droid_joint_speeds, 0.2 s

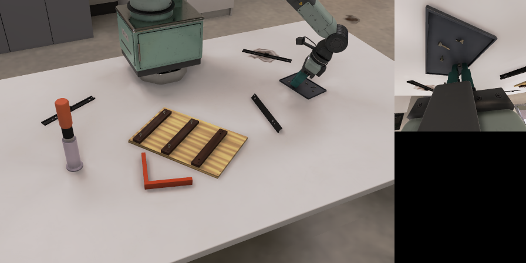R joints -55 80 -1 51 6 76 7, 293 413 20, -34 -32 -88, 69 -72 -1, 11. Camera 1382 -508 884, -70 34 -63, 42 91 2

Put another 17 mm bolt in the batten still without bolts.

[0.00, 0.00, 0.00, -0.01, 0.00, 0.01, 0.00, 1.00]
